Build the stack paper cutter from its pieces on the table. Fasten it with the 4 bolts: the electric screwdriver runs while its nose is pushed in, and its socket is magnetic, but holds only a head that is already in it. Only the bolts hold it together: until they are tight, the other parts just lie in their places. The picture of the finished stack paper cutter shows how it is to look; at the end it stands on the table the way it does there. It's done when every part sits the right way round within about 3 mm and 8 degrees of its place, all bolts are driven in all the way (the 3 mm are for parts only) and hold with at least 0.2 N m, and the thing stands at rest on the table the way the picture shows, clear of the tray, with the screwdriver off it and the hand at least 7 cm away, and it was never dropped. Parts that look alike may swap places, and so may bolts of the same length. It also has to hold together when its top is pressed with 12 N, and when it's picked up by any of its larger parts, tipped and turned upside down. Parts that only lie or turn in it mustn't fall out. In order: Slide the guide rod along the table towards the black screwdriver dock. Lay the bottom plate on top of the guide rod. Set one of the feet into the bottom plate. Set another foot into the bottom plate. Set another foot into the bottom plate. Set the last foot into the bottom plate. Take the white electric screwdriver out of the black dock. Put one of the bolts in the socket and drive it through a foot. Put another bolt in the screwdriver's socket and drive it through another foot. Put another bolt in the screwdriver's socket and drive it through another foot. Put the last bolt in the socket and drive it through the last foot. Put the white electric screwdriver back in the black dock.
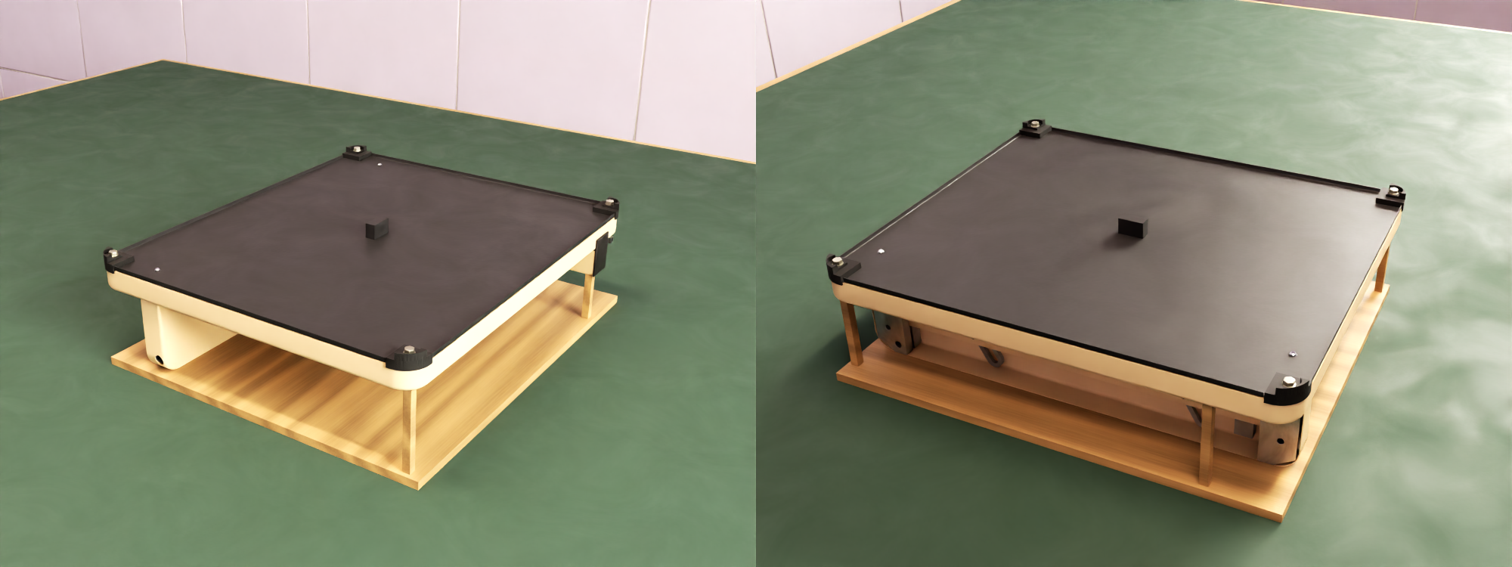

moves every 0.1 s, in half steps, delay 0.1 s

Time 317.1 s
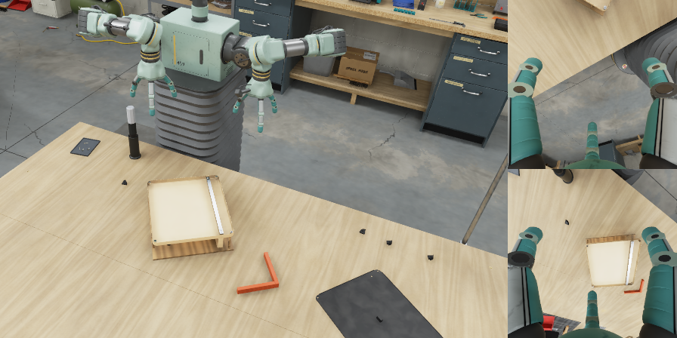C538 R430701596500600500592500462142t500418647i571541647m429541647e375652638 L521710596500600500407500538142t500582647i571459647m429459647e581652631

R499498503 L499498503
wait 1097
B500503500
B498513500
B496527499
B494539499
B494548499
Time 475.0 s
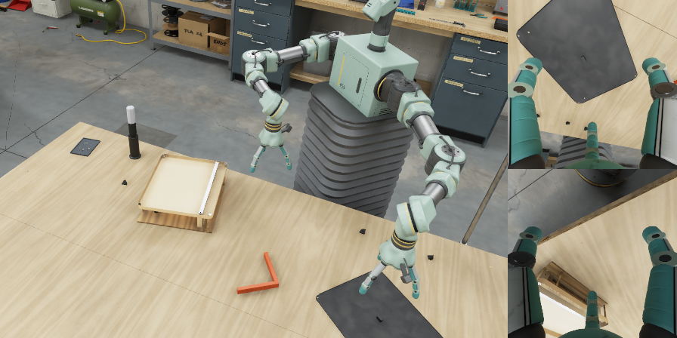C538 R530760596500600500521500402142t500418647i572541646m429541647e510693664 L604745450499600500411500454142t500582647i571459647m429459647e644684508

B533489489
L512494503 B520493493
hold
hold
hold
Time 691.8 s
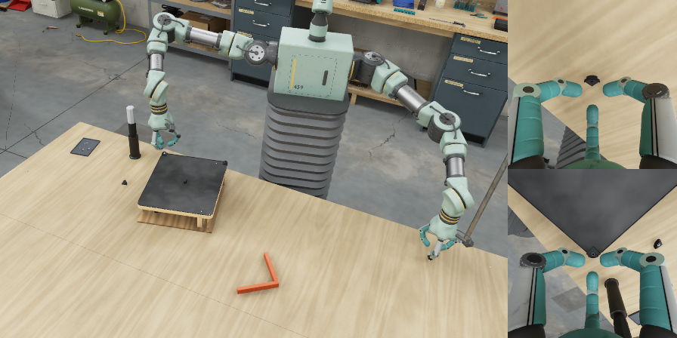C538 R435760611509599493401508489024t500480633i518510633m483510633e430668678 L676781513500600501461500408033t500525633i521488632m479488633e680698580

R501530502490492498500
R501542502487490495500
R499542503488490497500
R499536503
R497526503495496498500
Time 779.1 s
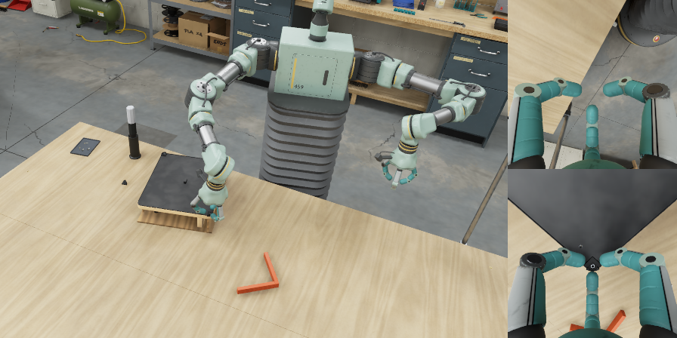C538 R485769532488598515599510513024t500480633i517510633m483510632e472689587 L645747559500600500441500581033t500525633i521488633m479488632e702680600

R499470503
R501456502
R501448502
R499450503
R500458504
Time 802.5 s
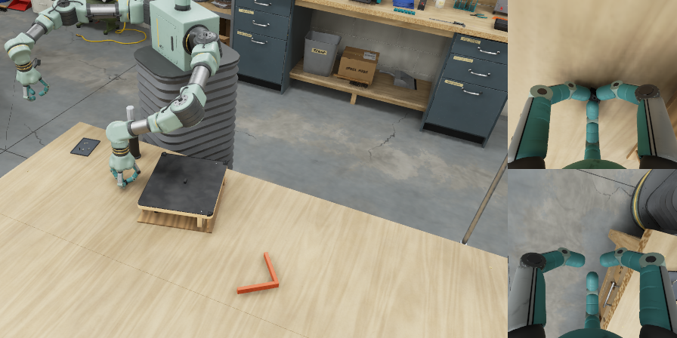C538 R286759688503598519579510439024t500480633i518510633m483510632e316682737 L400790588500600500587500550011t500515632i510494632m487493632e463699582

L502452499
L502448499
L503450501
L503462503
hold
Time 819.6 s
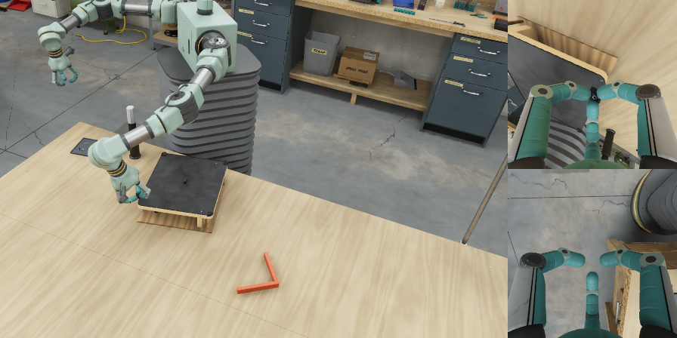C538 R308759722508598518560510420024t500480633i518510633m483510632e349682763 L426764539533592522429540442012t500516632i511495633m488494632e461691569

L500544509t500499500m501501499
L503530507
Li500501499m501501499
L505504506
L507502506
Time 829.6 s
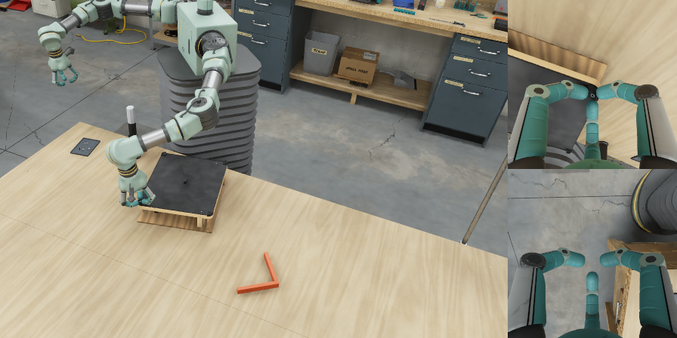C538 R308759722508598518560510420024t500480633i518510633m483510632e349682763 L425770541515598512425519437013t500514633i513492634m487493633e476693567

L502496504498502501500t500499499i498502498m502501499
L500496500498504501500
L499496498498508501500m500500499
L497496497500510500500
L497498497500510500500
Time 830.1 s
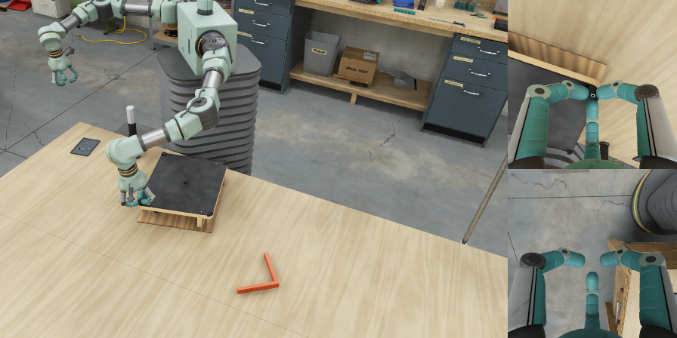C538 R308759722508598518560510420024t500480633i518510633m483510632e349682763 L425769540515598511423519439013t500515633i513493633m488493633e476693567

L500500500m501501499
L503500503
hold
L507498506
L504496505
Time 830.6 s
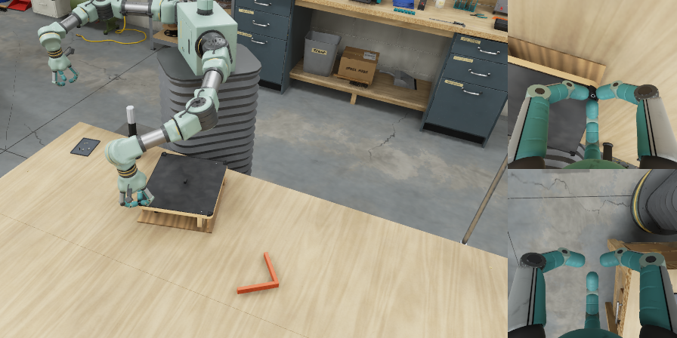C538 R308759722508598518560510420024t500480633i518510633m483510632e349682763 L425770540516598511421519442013t500515633i512493633m488493633e476693567

hold
Lm501501499
Li499500500
hold
hold
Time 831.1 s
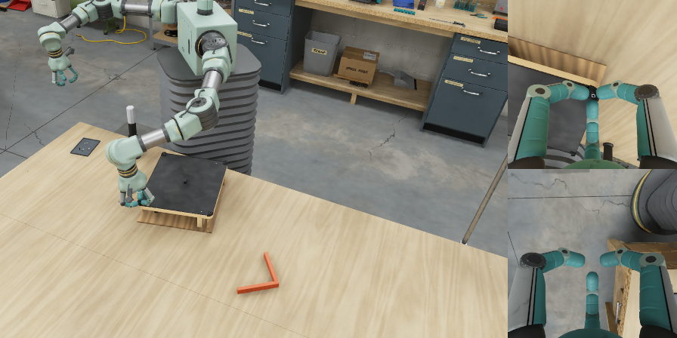C538 R307759722508598518560510420024t500480633i518510633m483510632e349682763 L425770540516598511421519442012t500515633i512493633m488493633e476693567

hold
Li499501499
hold
hold
Lt500499499
Li499500500
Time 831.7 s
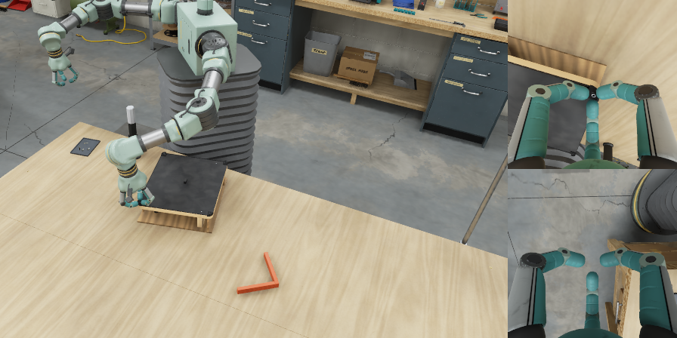C538 R308759722508598518560510420024t500480633i518510633m483510632e349682763 L425770540515598511421519442012t500515633i512493633m488493633e476693567

Lt500501500i501500500m499500500
Lt500502500i502499500m498499500
Lt500504500i504498500m497498500
Lt500505500i504497500m496497500
Li504498500m496497500
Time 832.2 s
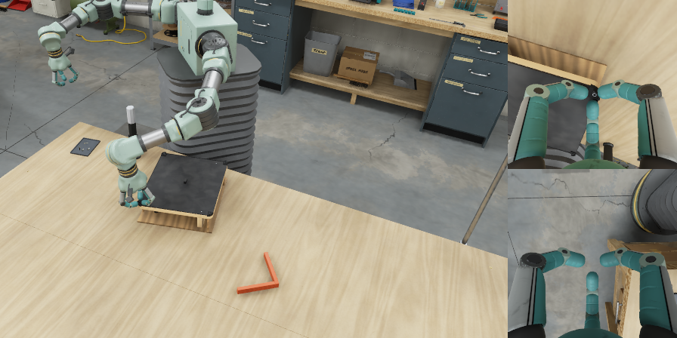C538 R308759722507598518560510420024t500480633i518510633m483510632e349682763 L425770540516598511421519441019t500519633i515491633m485492632e476693567

hold
hold
L502486504t500499500
L503476505
L504460505
L504450505
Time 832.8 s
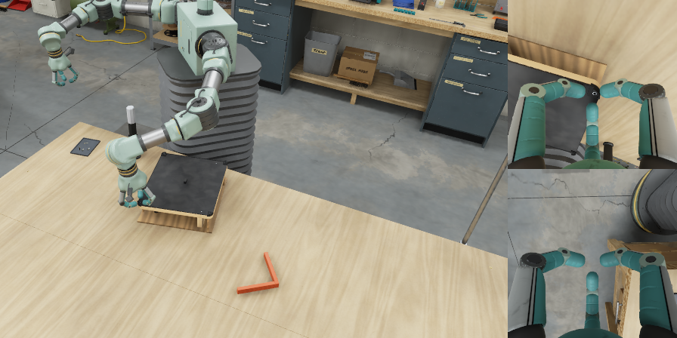C538 R308759722508598518560510420024t500480633i518510633m483510632e349682763 L425768540515598511421519442024t500520633i517490633m482490633e477692567

L503448503
L502454504
L501466502
L501480502
hold
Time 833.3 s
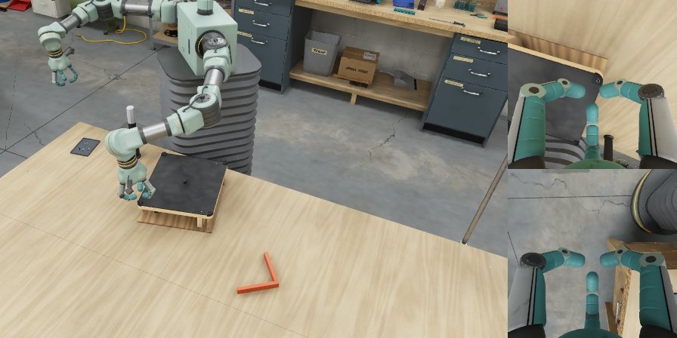C538 R308759723508598518560510420024t500480633i518510633m483510632e349682763 L426761540515598511421519441024t500520633i517490633m482490633e478688566

hold
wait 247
Lt500501501i501499501m499500501
Lt500511508i509495508m491495508
Lt500529515i527484516m473485516
Lt500549514i544474514m456475514
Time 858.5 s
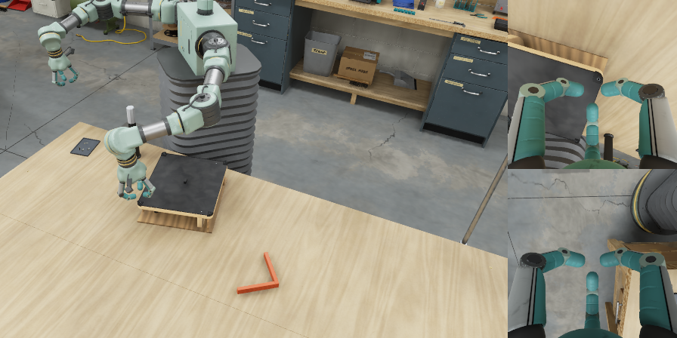C538 R308759722508598518560510420024t500480633i518510633m483510632e349682763 L426760540516598511421519441044t500530641i526485641m474485641e478688566

Lt500547506i543475506m457475506
Li528484499m472484499
Lt500517497i515492497m485491497
Lt500508498
Li503498499
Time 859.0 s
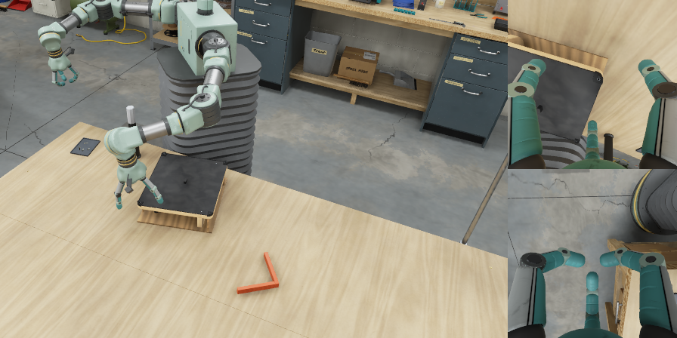C538 R308759722508598518560510420024t500480633i518510633m483510632e349682763 L426760540516598511421519441142t500580647i570460647m430460647e478688566

hold
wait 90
Ri499500500
R506496495499492498500 L503484505
R511492486497482497500t500501500m501499500 L502468508500502500500t500497500i498501500m503501500
R522494468494464496500 L499448518502520504500t500494500i496502500m505503500
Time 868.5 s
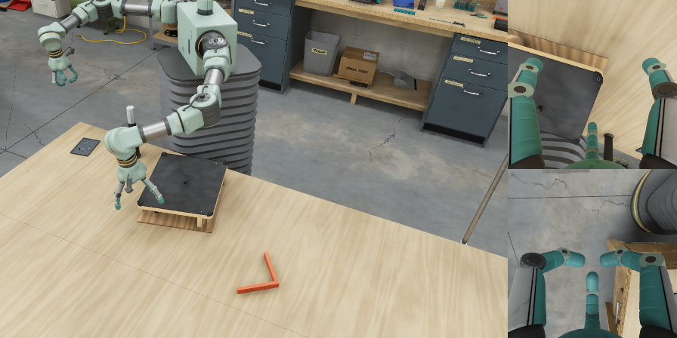C538 R308759722508598518561509421024t500480633i517510633m483510632e349682762 L426759540516598511421519442142t500582646i571459647m429459646e479688566

R531498448492446493500t500502500i499499500m502499500 L495430531505542506500t500492500i494503500m506504500
R543508432490430492500t500502499i497498498m502499499 L486426560507566510500t500492500i495503500m505503500
R551514419489418490500t500504497i494496496m505497497 L478432591509582514500t500497502i495503502m505503502
R555522413488410488500t500505497i492496495m506496496 L472440616509592514500t500494502i491505503m510505503
R553524409488406488500i495497497m505497497 L472448630509598514500t500494501i491505502m510505502
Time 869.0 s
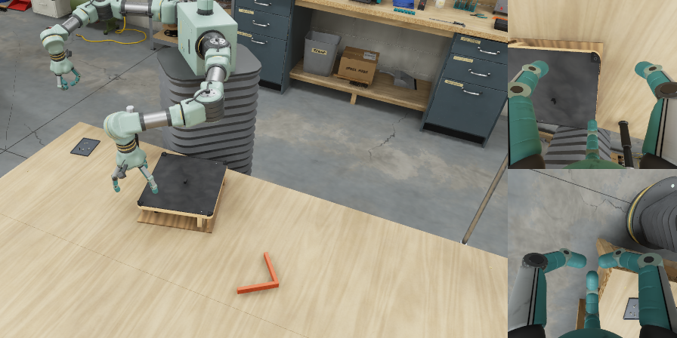C538 R314760711506599515587502450016t500484631i513508631m486508631e349682757 L423748549513599509406516471130t500573647i563463648m437464648e483683566

R555524404487404491500i496498498m504498498 L471452632509600514500t500493501i491505502m509505502
R557524399487402491500t500502500i499499500m502499500 L469454633509600514500t500497500i495503500m504503500
R558524396488402492500t500502500i498499500m502499500 L469454633508598512500t500496500i495503500m505503500
R556524397488402492500i499499501 L468454636508598512500i497502499m503502499
R555524400489402494500t500502500i498498500m502499500 L468456636507598510500t500494499i495503499m505503499
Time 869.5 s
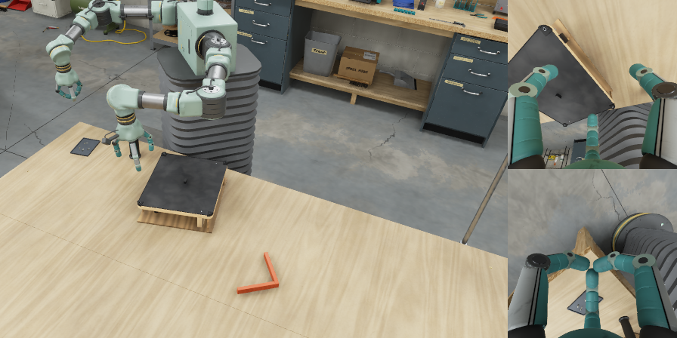C538 R324765692505599511599494511006t500488630i508505629m491505629e350685745 L417739573510599506407507535107t500564648i552470650m448470649e481680566

R554524402489402494500t500498503i504502504m497502504 L466458637505600511500t500495499m504502499
R557526403489402496500 L468458636505600511500t500493499i494504499m506504499
R558528401489402496500 L469458633502600510500t500492499i492505498m508504498
R559530398489402496500 L469456633502600510500t500491499i491505498m508505498
R557532394490402498500 L468456631502600510500t500490499i491505498m509505498
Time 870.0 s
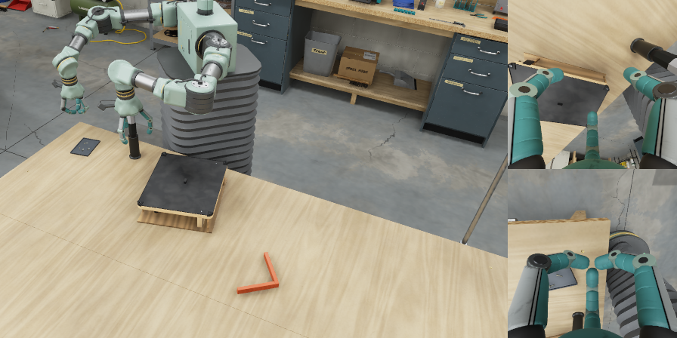C538 R334771673503600507572494569011t500486633i511506632m489507632e353688731 L410732598506600504447500585087t500554647i544475648m457475647e469676567

R556530397491404500500 L469454633502600508500t500490499i491505498m509505498
R555530404491406500500 L473456632502598508500t500488499i490506498m511506498
R549530420491414500500 L476462624501594506500t500488498i490506498m510506498
R540532438492426502500 L479472611498586505500t500489499i491505499m509506499
R528534456494444501500 L482484590500570504500t500491499i491505499m508505499
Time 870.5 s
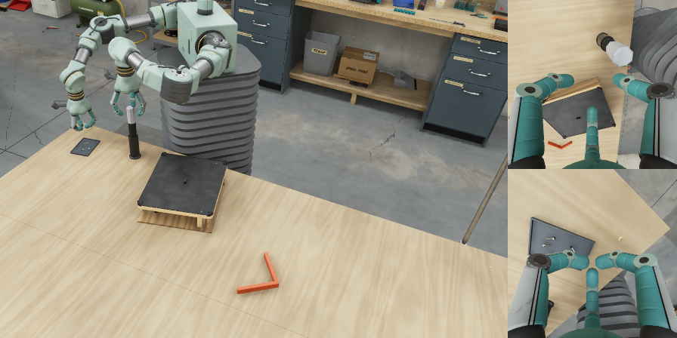C538 R344777654501600502520497598011t500486633i512507633m488507633e360693716 L404724622502600501509499600055t500537645i530483645m470483644e450670573

R521534473496460502500 L484494567499554503500t500492499i493504499m507504499
R510524484 L491500542501534502500t500504502i506497502m494496502
R508514494498488501500 Lm492495503
L501500511
hold
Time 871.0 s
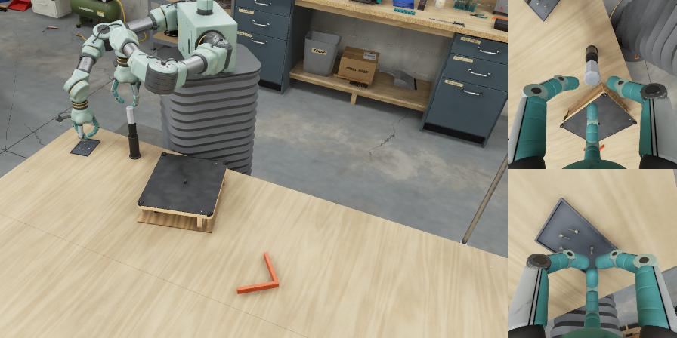C538 R347783649500600501498499600011t500486633i512507633m488507633e363697712 L402724632501600500537499593054t500535646i530483646m470483646e443668576

hold
hold
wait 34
L502500504
L497512503
L495528504
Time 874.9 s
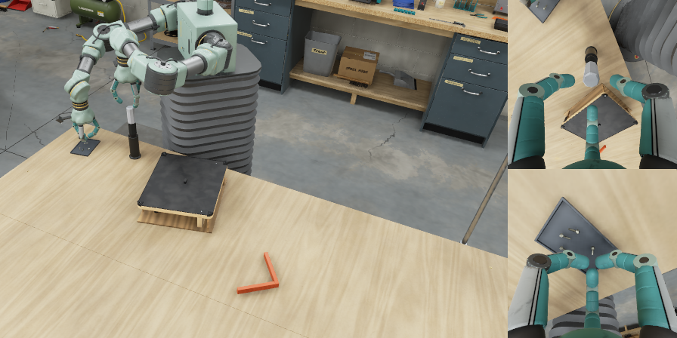C538 R347783649500600500497500600011t500486633i512507633m488507633e362697713 L402724632501600501538499593057t500537647i532482646m468482647e443669576

L493548503499500503500
R501498502 L493564503
L495576503
L495584503
L497586503
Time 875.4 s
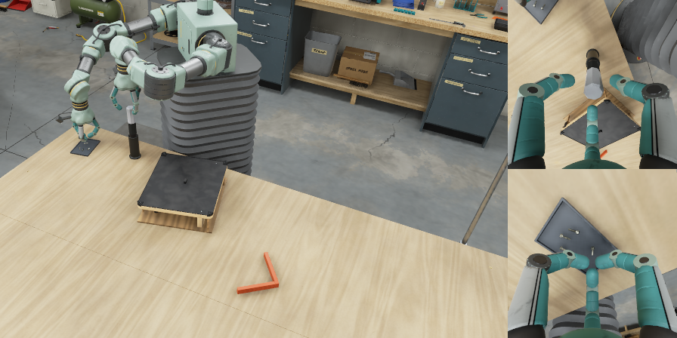C538 R347783649500600500497500600011t500486633i512507633m488507633e363697713 L400735632500600500538500593057t500537647i532482646m468482647e441676576

L501584506
L501574506
L503560505
L503546505
L502534504
